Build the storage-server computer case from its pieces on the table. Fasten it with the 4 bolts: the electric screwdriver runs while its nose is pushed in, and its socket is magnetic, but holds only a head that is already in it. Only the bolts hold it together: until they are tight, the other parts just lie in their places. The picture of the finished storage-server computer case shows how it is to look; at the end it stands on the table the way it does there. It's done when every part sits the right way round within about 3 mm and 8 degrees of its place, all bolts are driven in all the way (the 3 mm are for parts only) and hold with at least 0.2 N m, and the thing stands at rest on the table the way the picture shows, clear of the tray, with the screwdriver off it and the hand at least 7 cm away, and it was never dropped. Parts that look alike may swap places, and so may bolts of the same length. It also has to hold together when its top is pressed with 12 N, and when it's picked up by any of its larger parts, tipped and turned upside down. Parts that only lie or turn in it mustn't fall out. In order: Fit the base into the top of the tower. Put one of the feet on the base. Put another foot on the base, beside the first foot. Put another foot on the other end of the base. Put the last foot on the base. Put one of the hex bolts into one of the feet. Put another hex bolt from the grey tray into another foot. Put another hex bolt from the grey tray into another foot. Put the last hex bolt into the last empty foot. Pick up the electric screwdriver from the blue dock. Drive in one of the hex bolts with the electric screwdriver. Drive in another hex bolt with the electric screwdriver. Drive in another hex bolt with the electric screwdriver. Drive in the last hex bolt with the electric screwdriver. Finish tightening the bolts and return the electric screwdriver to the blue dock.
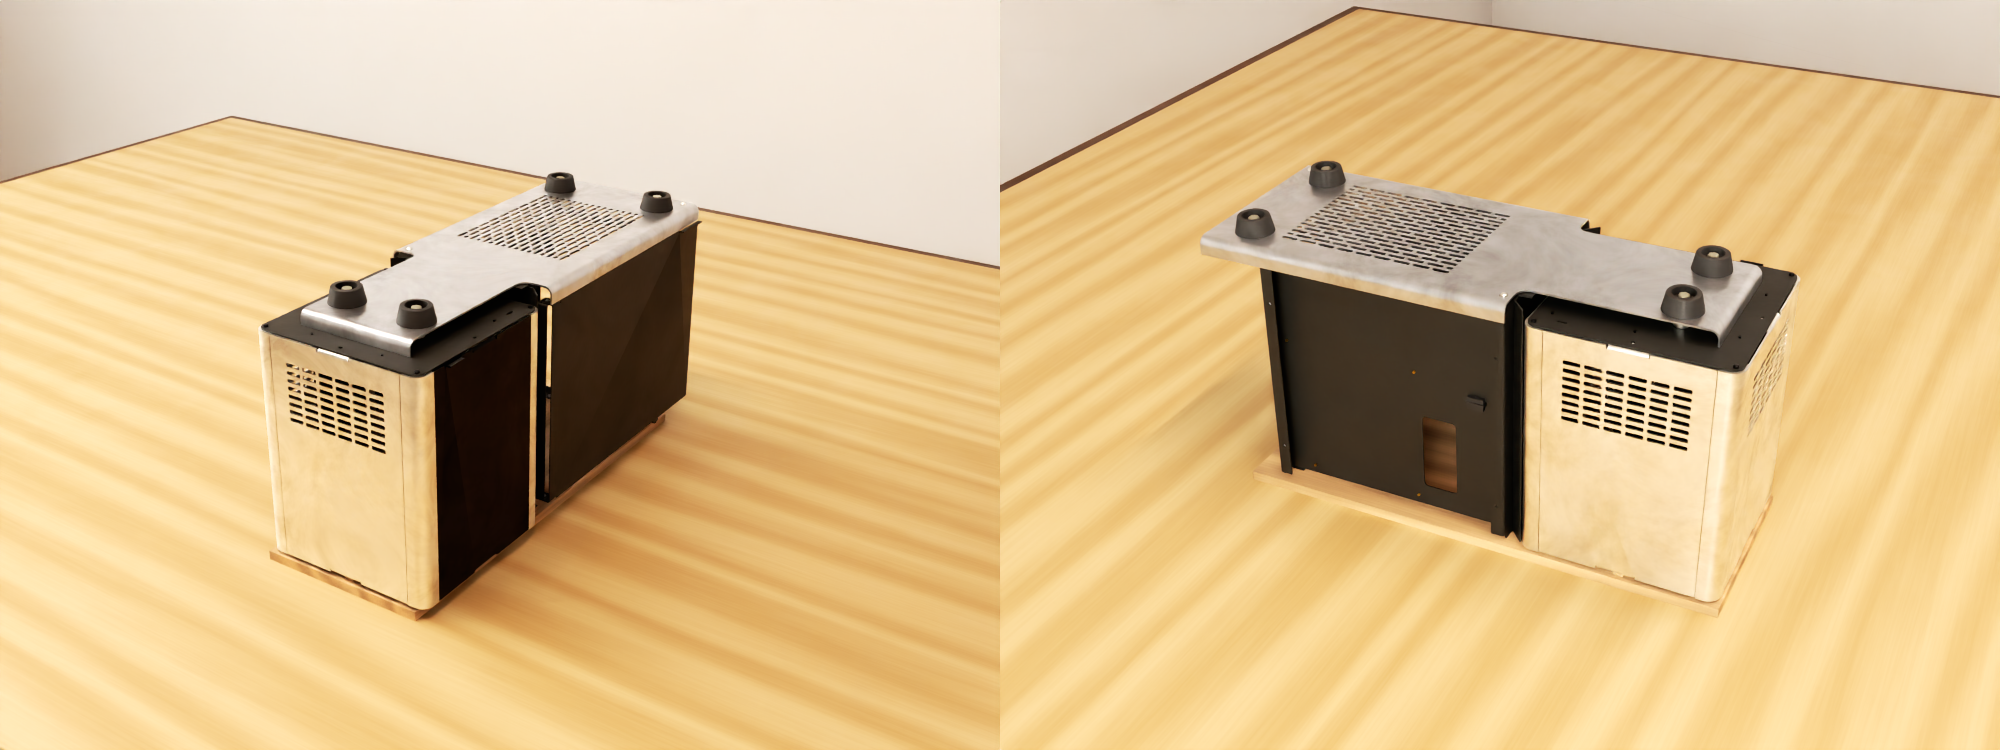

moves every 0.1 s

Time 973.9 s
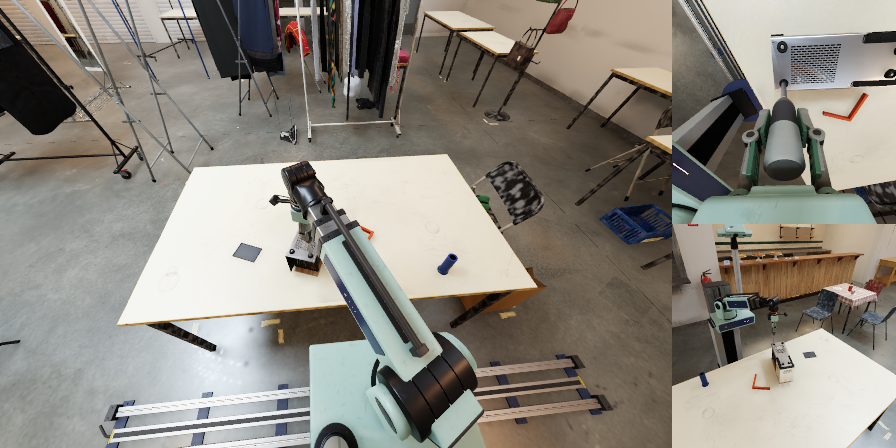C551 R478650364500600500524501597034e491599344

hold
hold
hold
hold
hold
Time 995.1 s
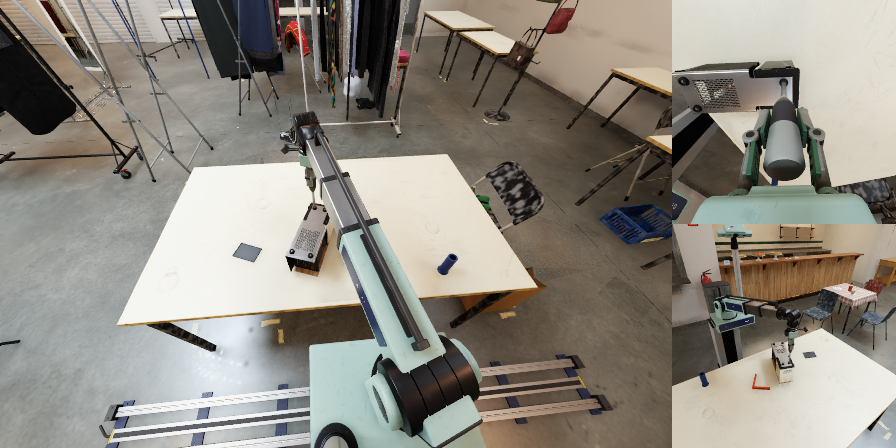C551 R477648428501600499524500597034e485595405

R500505500
R500505500
R500505500
R500505500
hold
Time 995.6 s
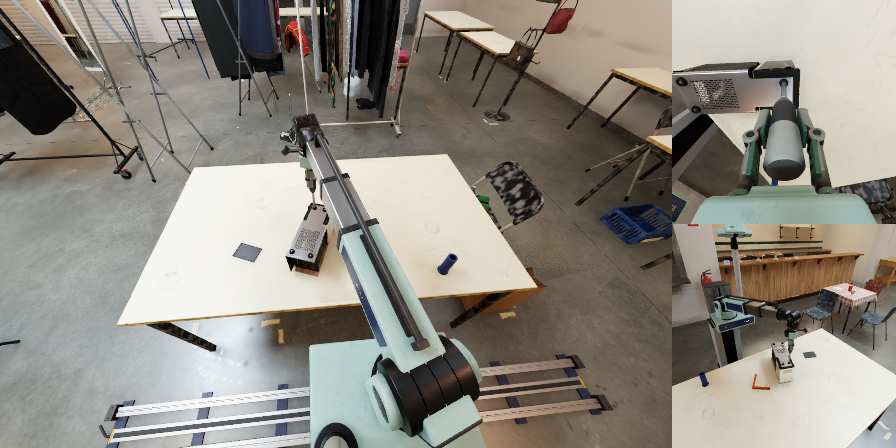C551 R477650428501600499524500597034e485597405

R500503500
hold
hold
R500503500
hold
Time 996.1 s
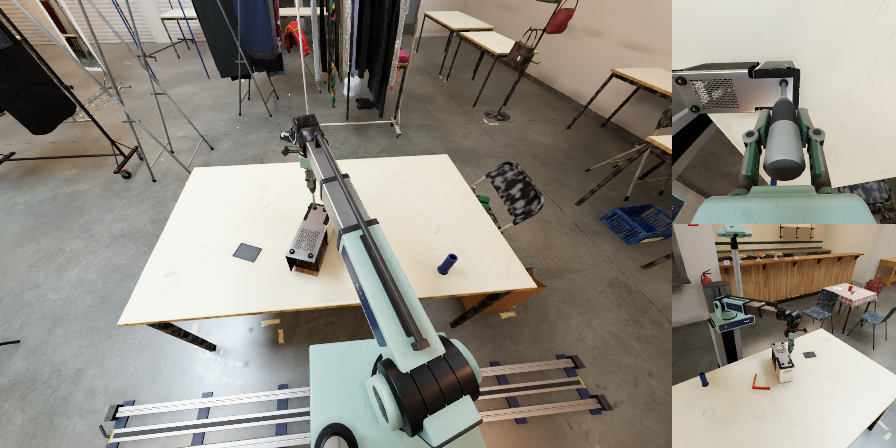C551 R477650428501600500523500597034e485597405

hold
R500504500
hold
R500503500
hold
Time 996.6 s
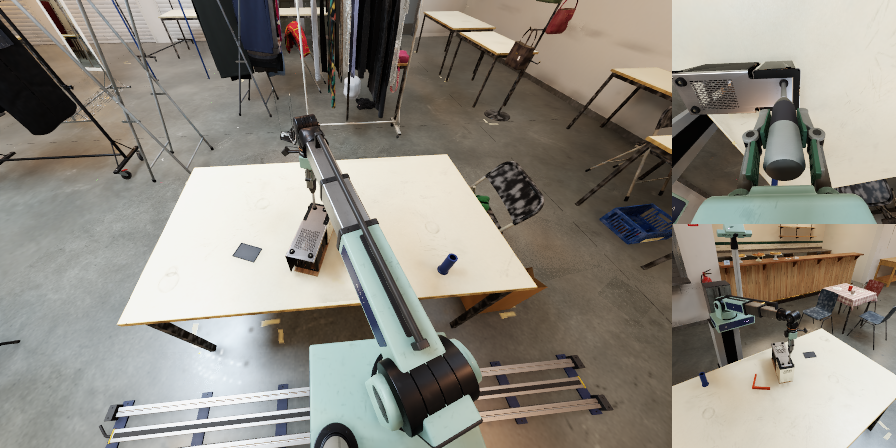C551 R477650428501600500524500597034e485597405

R500503500
hold
hold
hold
hold
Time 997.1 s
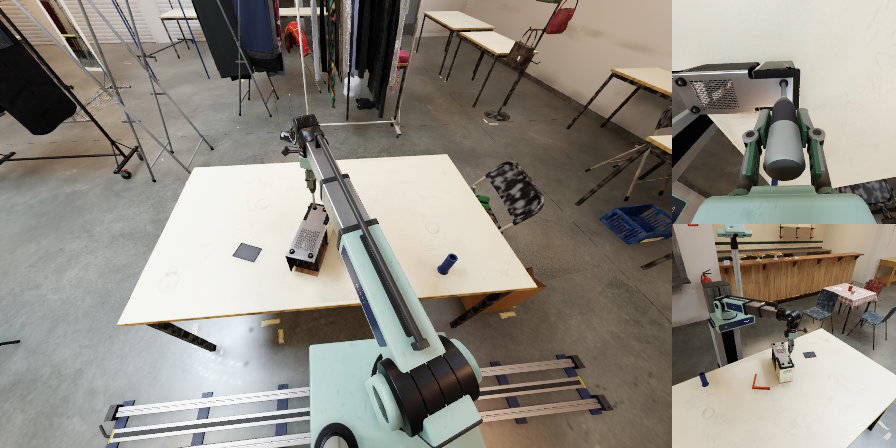C551 R477650428501600500524500597034e485597405

hold
hold
hold
hold
hold
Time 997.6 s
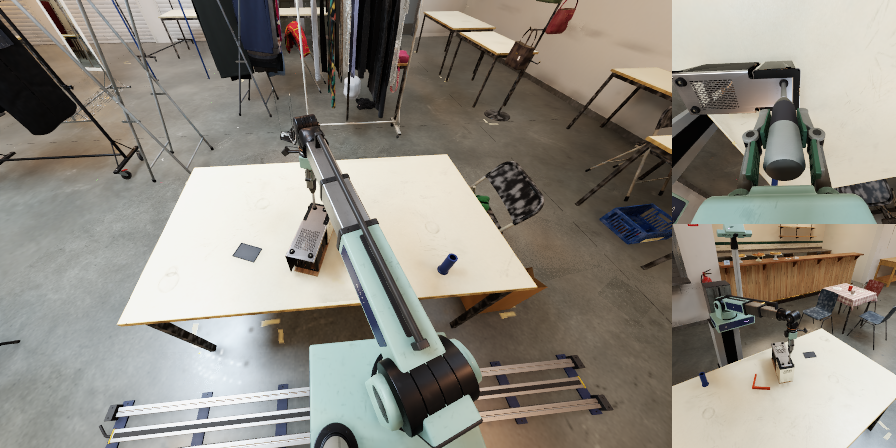C551 R477650428501600500524500597034e485597405

hold
hold
hold
hold
hold
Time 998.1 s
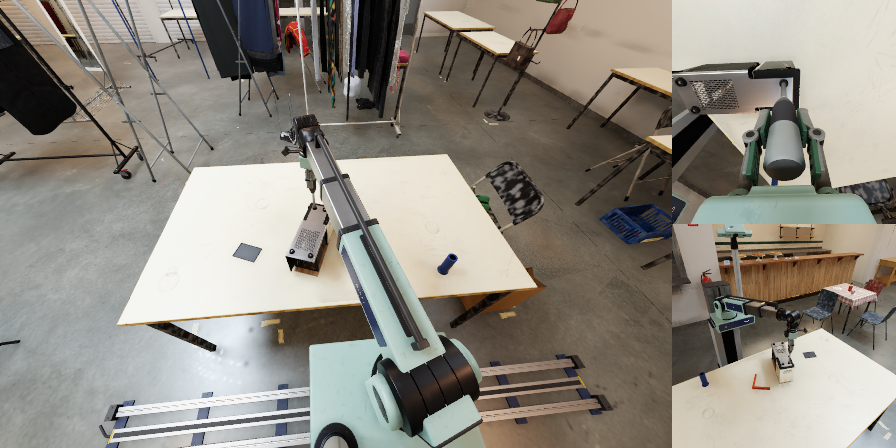C551 R477650428501600500524500597034e485597405

hold
hold
hold
hold
R500502500
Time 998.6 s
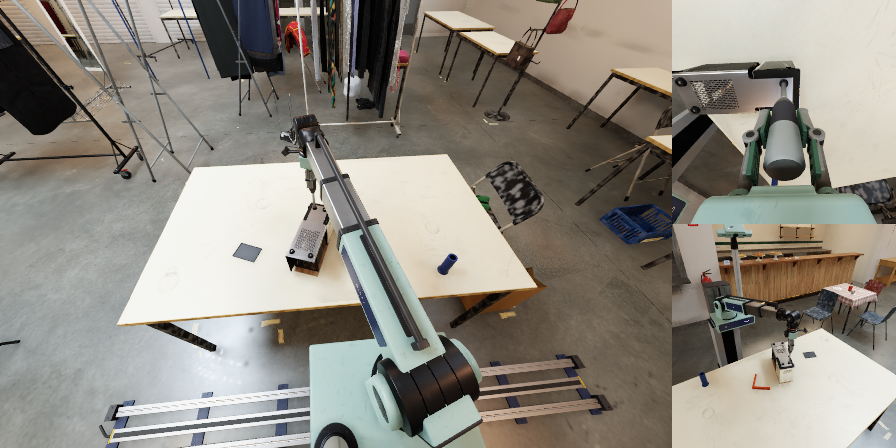C551 R477650428501600500524500597034e485597405

R500499500
R500496500
R500492500
R500490500
R501486500
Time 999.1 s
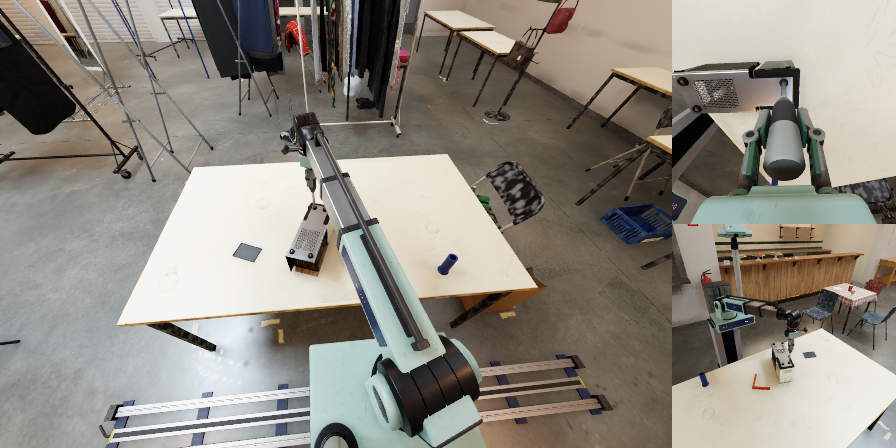C551 R477648427501600499524500597034e486596405

R501485500
R508487498
R517488494
R527491491500500499500
R531495490501500499500
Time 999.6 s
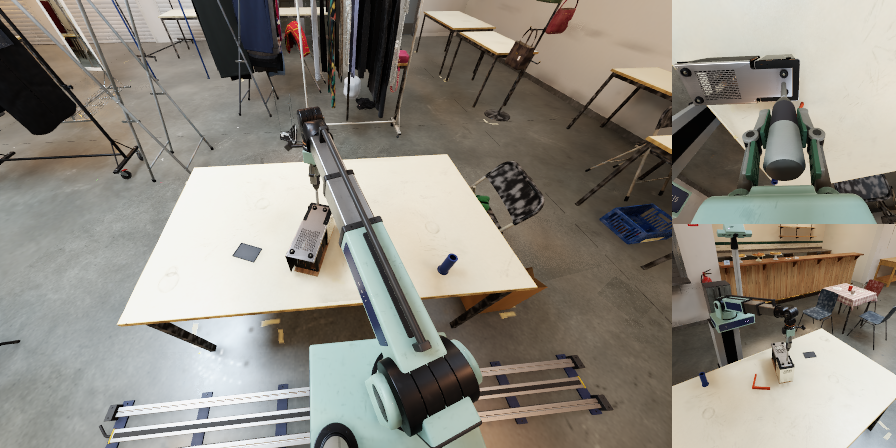C551 R482644426501600500524500597034e489592404

R526502492
R518509495
R509510497500500499500
R504508499
hold
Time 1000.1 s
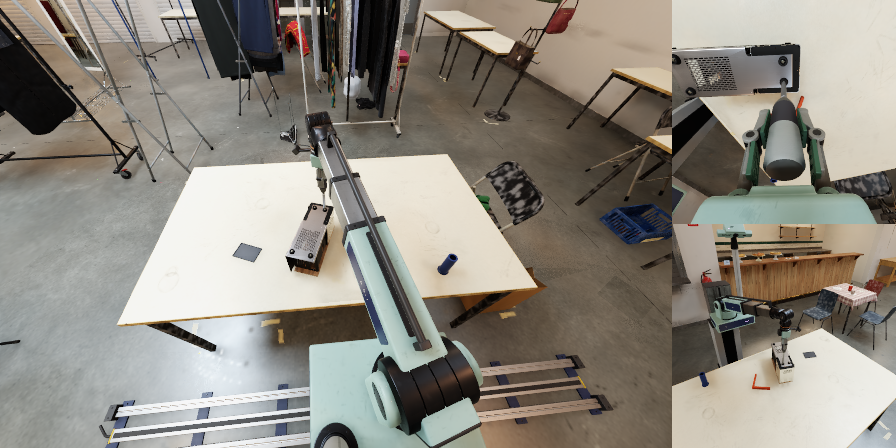C551 R488647424502600500524499597034e495594401

hold
hold
R500500500
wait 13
R500500499
R500501499501500500500
R500502499
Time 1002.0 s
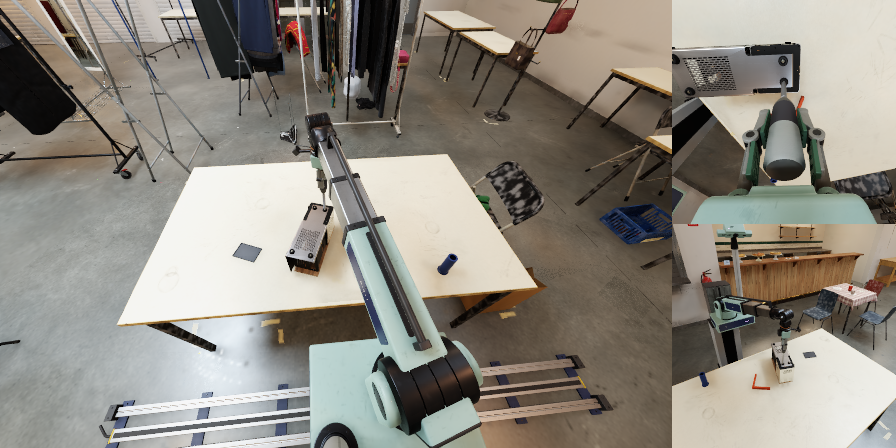C551 R488647424502600500524499597034e495595401

hold
hold
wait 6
R501500500
R501502500
R500504500
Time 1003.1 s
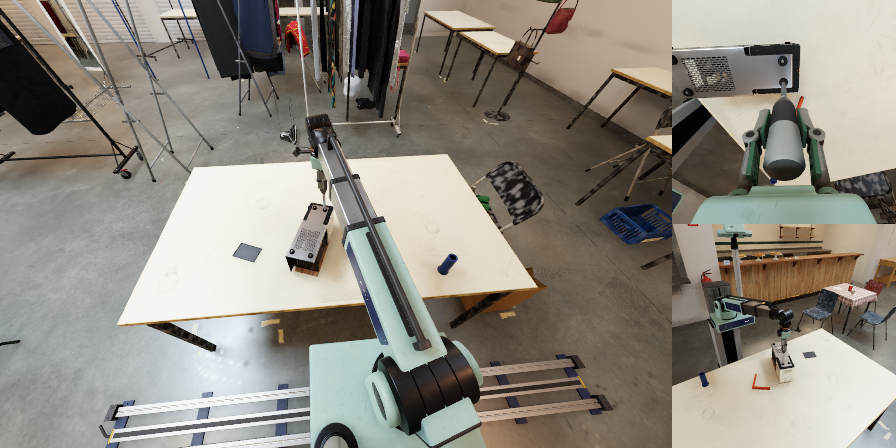C551 R488648424502600501524499597034e495595400

R500505500
R500505500
R500505500
hold
hold
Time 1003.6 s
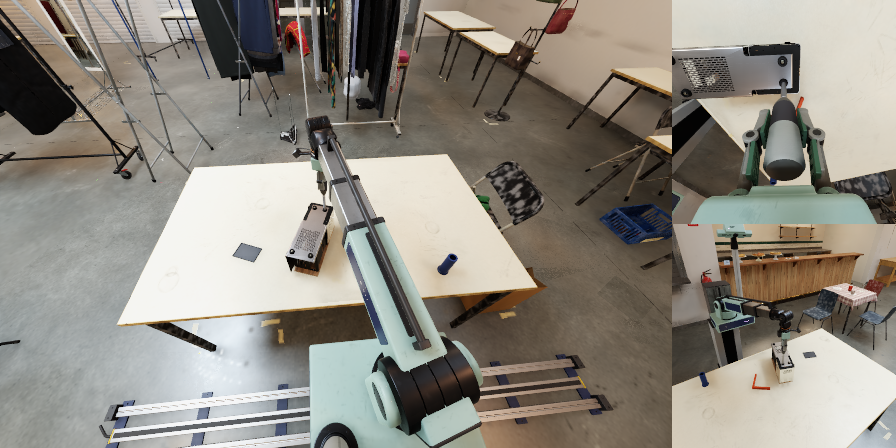C551 R488649424502600501524498597034e495596401

R500504499
R500501499
hold
R500502500
R500503500
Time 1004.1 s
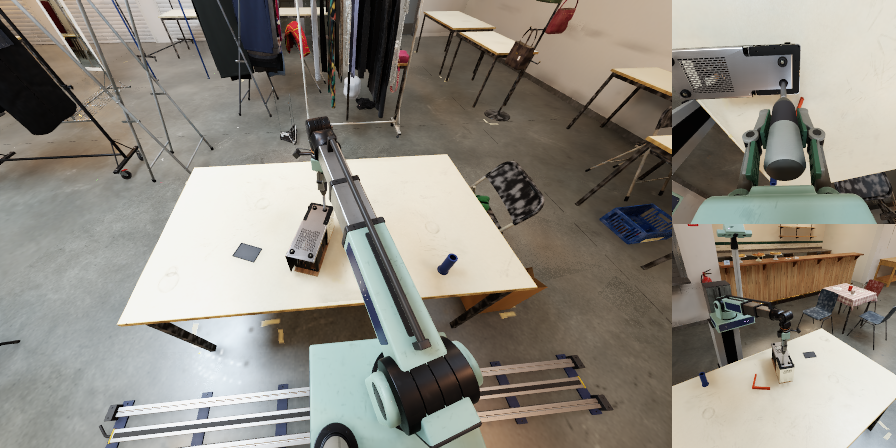C551 R488650424502600501524498597034e495597400

hold
hold
R500503500
hold
hold
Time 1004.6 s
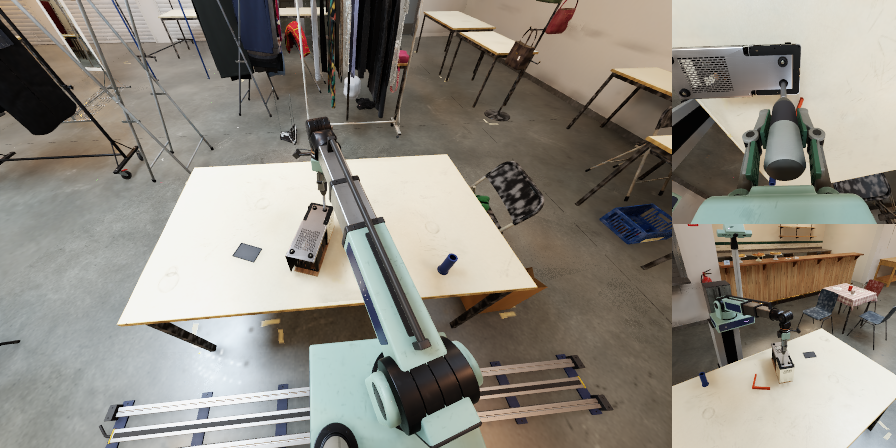C551 R488650424502600501524498597034e495597400

hold
R500503500
hold
hold
hold
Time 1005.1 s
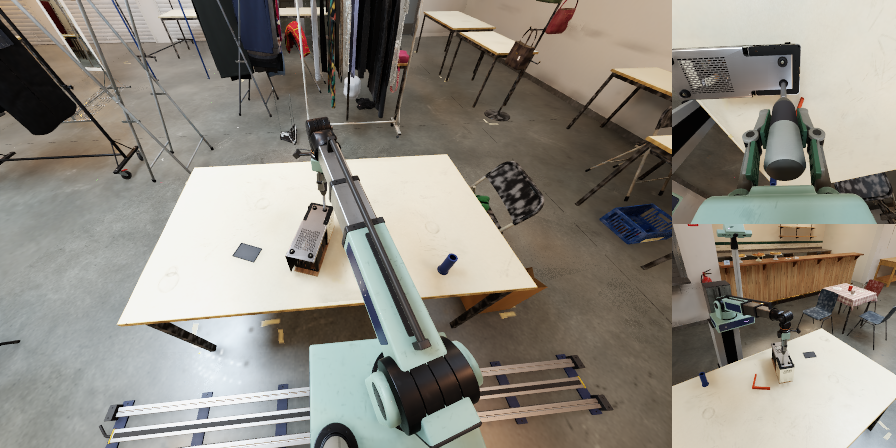C551 R488650424502600501524498597034e495597401

hold
hold
hold
hold
hold
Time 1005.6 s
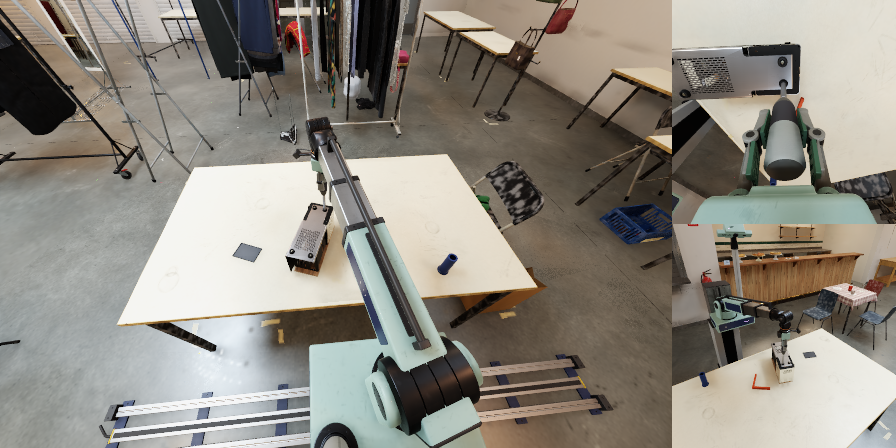C551 R488650424502600501524498597034e495597401

hold
hold
hold
hold
hold
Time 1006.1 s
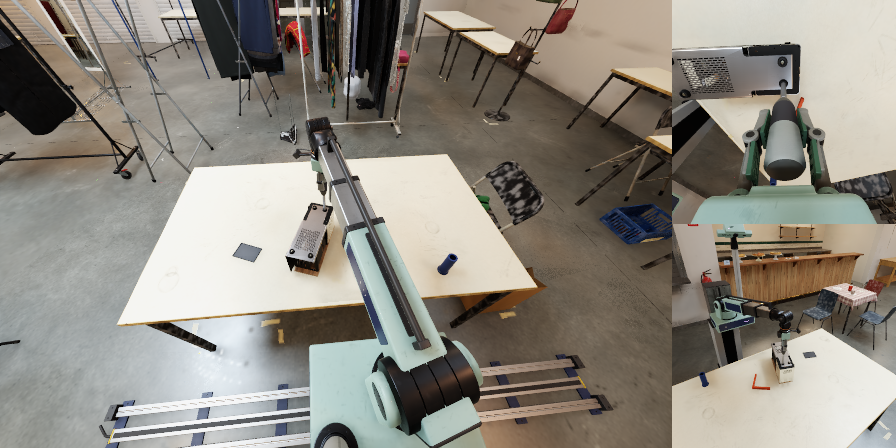C551 R488650424502600501524498597034e495597401

hold
hold
hold
hold
hold
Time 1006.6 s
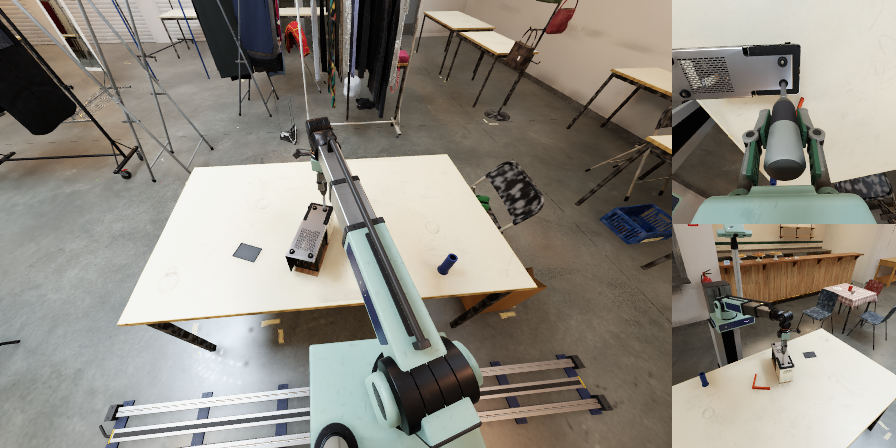C551 R488650424502600501524498597034e495597401

R500502500
R500500500
R501497500
R501494500
R501491500
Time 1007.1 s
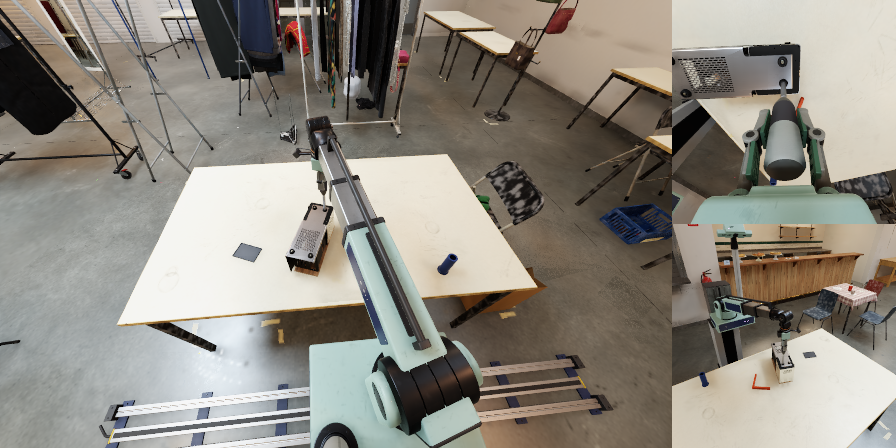C551 R488649424502600501524498597034e495597401

R500488499
R500485499
R503484498
R512479495
R526477489
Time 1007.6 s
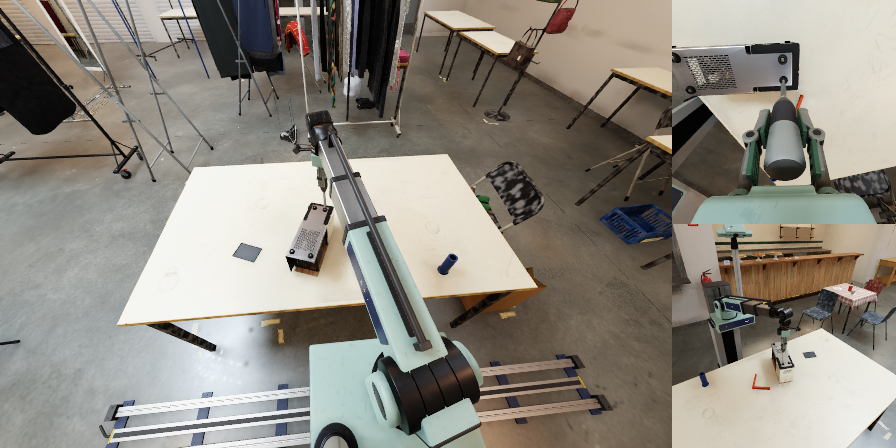C551 R489644423502600501524498597034e496592400

R541482482
R552492478
R559498475
R561501474
R562503474500500500500
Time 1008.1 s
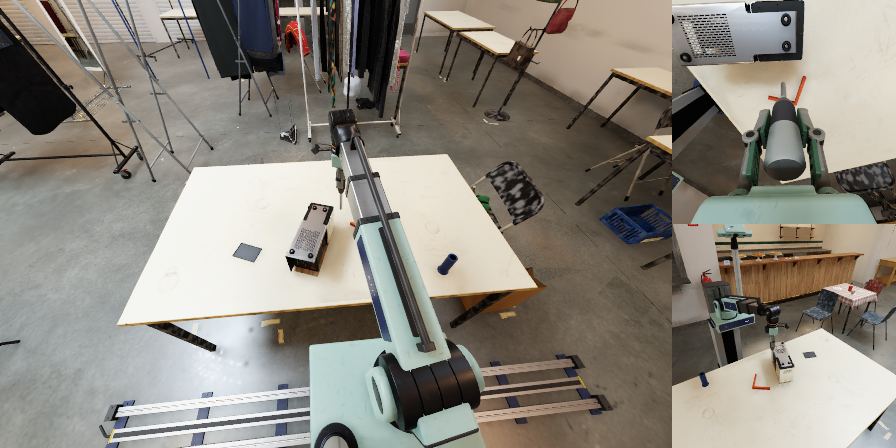C551 R509640416502600501524498597034e513589392

R562505474
R562506474
R561506474
R562507474
R562507474499500500500
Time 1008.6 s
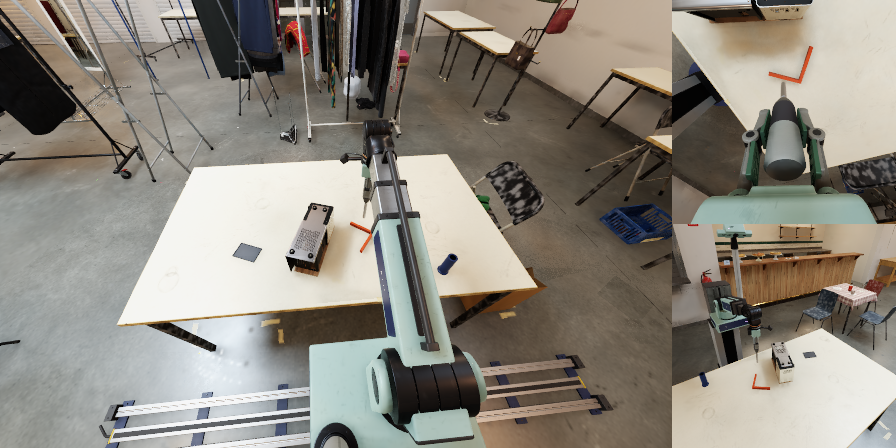C551 R533643406501600501524498597034e534592381

R562507473
R562506473
R563506474
R564506475
R563507476500500500500
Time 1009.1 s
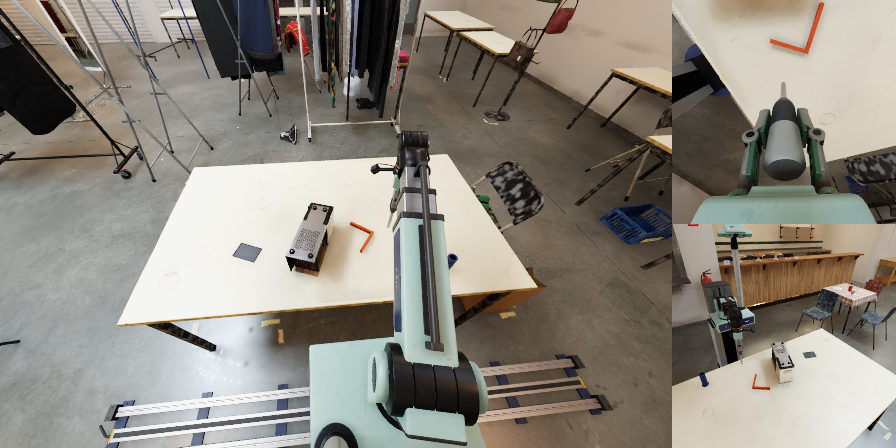C551 R558646396501600500524499597034e555595372

R562506475
R562506474
R562506474
R563506474
R564505474
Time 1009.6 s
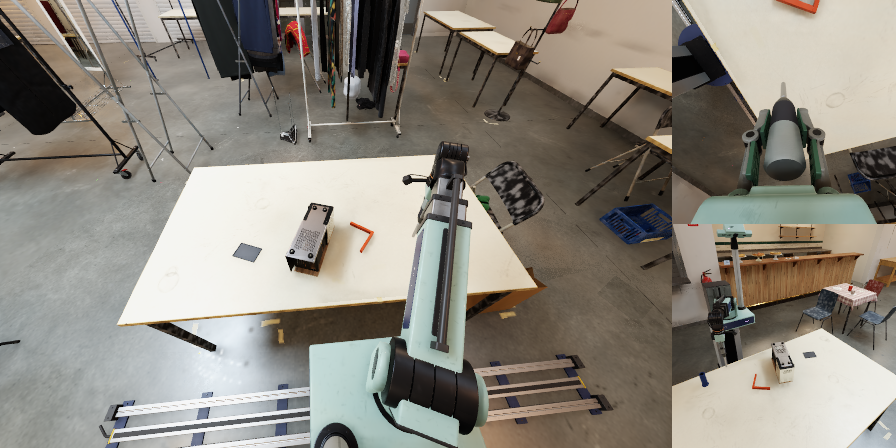C551 R581649387501600501524499597034e576597363

R565504474
R564504475
R563506475
R560508475
R555511477500500500500
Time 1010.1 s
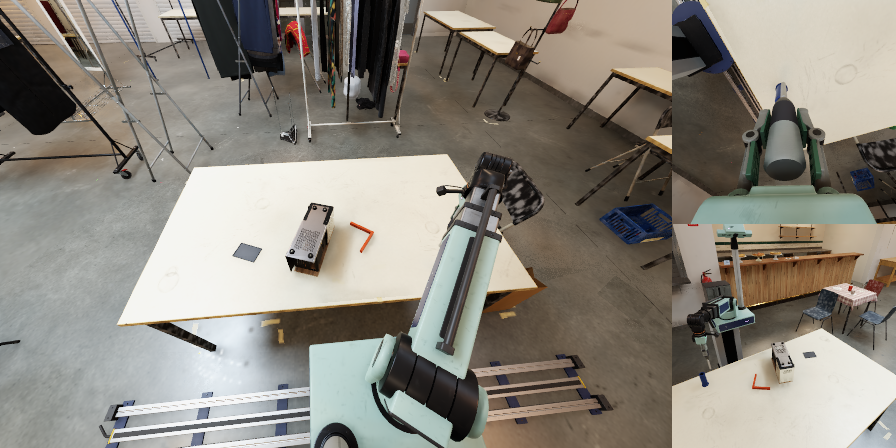C551 R609651376501600500524499597034e596599355

R546514480
R533517486
R521517491
R511514496
R505509498
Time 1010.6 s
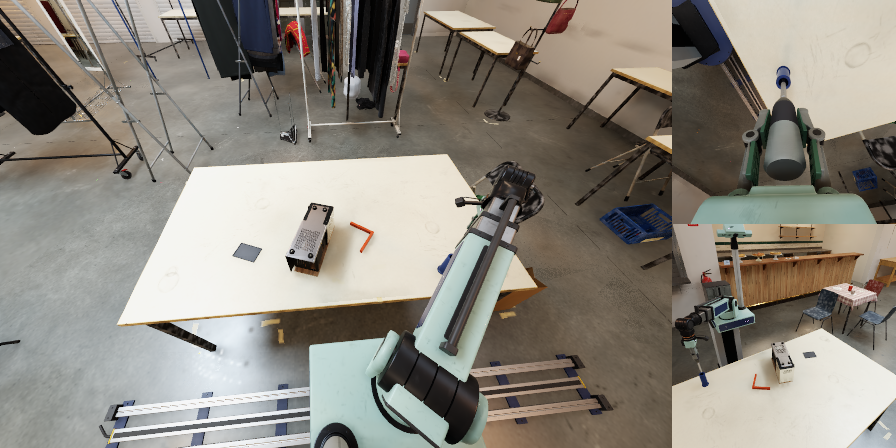C551 R621657371500600500524499597034e607605351

hold
hold
hold
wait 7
R500501500
R499504500
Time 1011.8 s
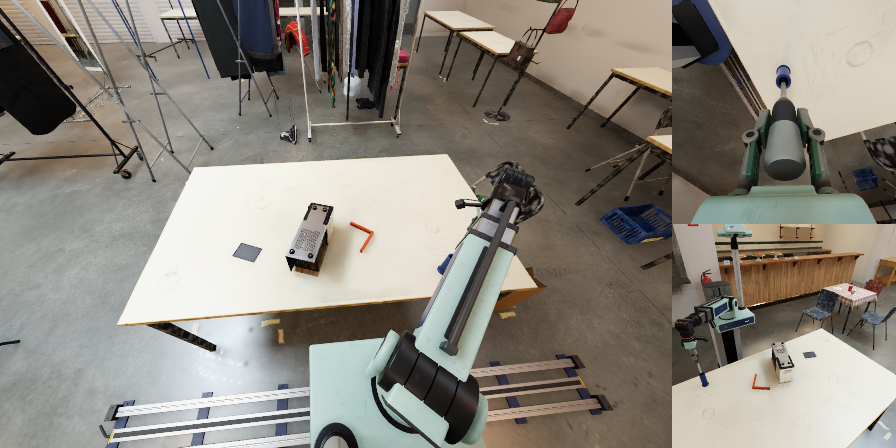C551 R622659371501600500524499597034e608606351

R499509500
R499511500
R499512500
R499515500
R500520499
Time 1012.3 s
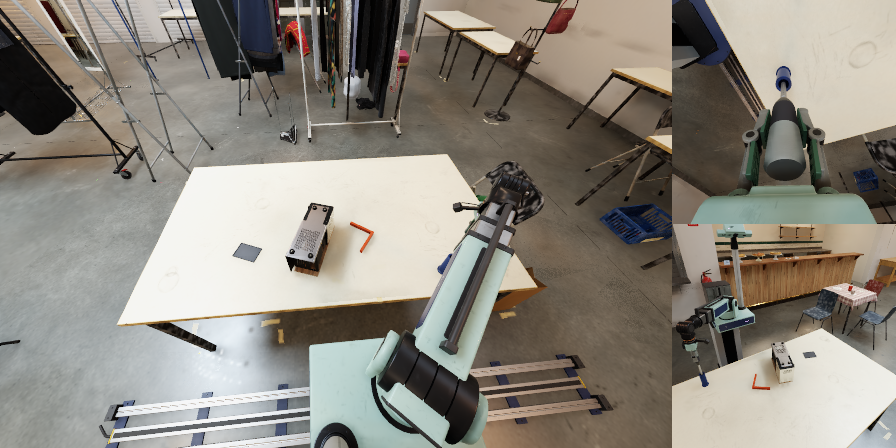C551 R622664371501600500524500597034e607609351

R500528499
R500533499
R500537500
R500538500
R500536500
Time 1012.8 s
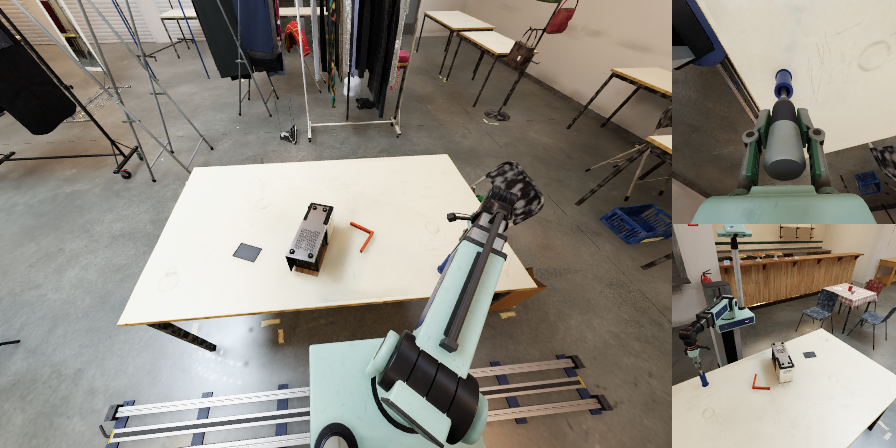C551 R622677371501600500524500597034e607620350

R501531500
R501523500
R500514500
R500507500
hold
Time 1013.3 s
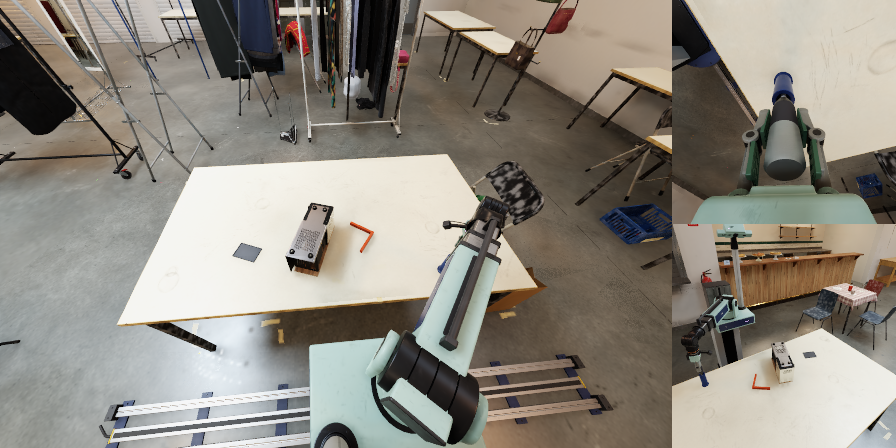C551 R622686371501600500524499597034e607628350

hold
hold
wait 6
R500501500
R500504500
R500508500
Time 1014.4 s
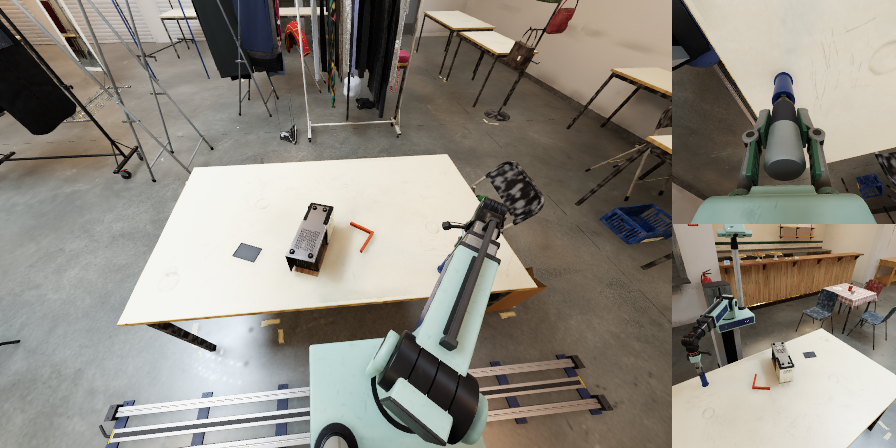C551 R622687371501600500524500597034e607628350

R500509500
R500508500
hold
hold
R500499500
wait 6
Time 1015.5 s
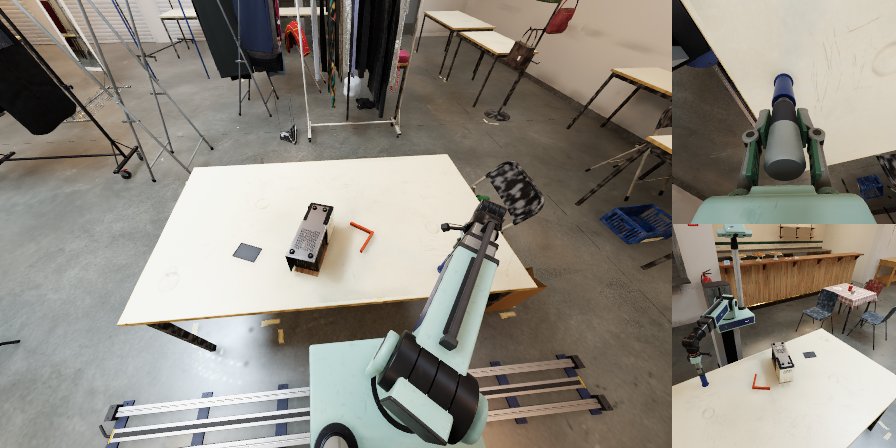C551 R622689371501600500524500597034e607630350

R500500500500500500516
hold
hold
hold
R500500500500500500510
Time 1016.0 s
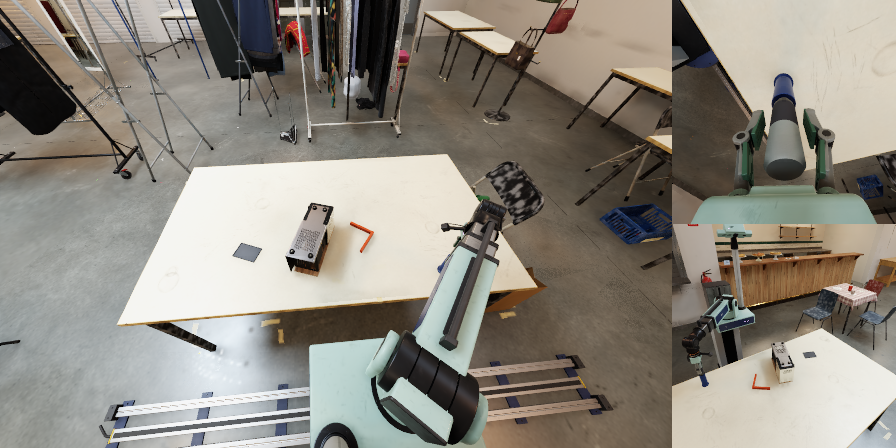C551 R622689371501600500524500597050e607630351

R500498500
R500494500
R500486500
R500476500
R500469500
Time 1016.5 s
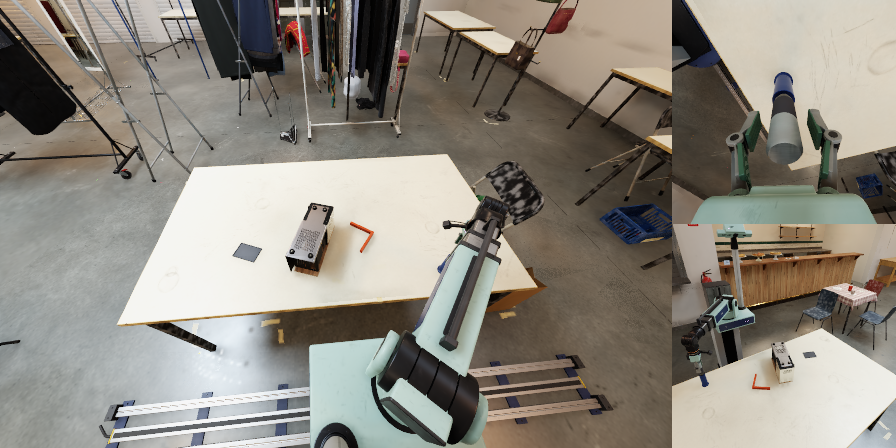C551 R622684371501600500524500597060e607627350

R500466500
R500467500
R500469501
R500475501
R500483501
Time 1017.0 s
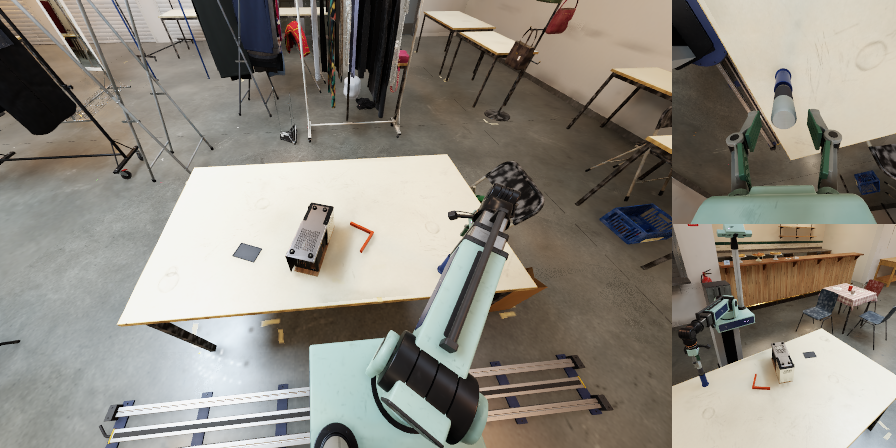C551 R622672371501600500524499597060e607617351

R500490500
hold
hold
hold
hold
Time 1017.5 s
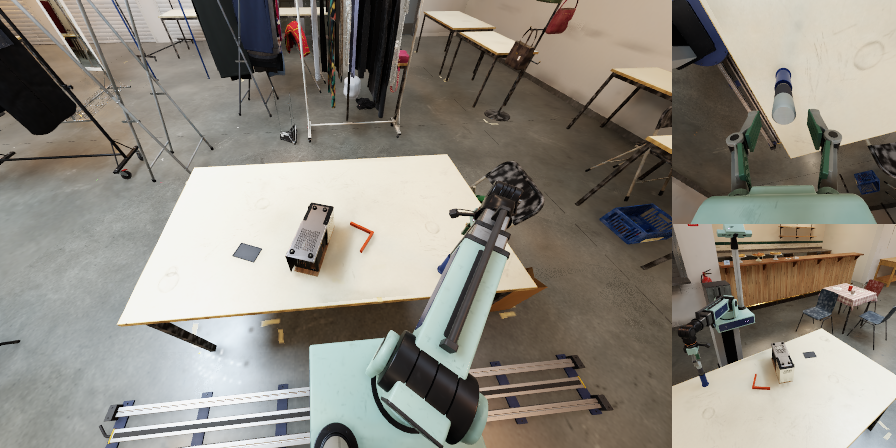C551 R622671371501600500524500597060e607615351

hold
hold
hold
hold
hold
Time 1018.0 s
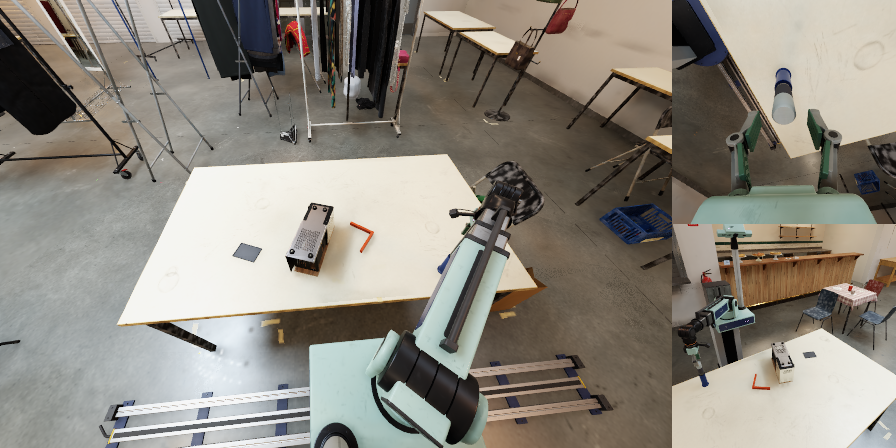C551 R622671371501600500524500597060e607615351

done
